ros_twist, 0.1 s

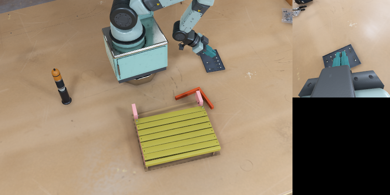R 92 367 73, 24 69 -68, 92 -39 -7, 6. Camera 1105 -281 1219, -60 17 -78, 33 94 -5

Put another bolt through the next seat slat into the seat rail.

twist: {linear: {x: 0.212, y: -0.010, z: 0.059}, angular: {x: -0.13, y: 0.55, z: -0.66}}
gripper: {position: 0.005}
